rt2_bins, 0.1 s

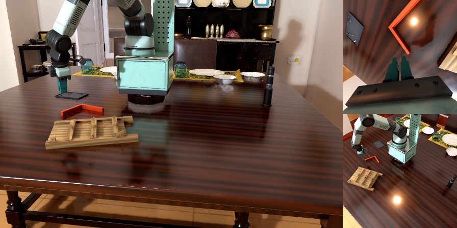R 311 -299 121, -32 -20 -93, 67 65 -37, 12. Camera 1436 313 429, -94 -12 -33, -13 99 1

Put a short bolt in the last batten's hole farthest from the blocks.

0 111 120 128 121 125 112 223
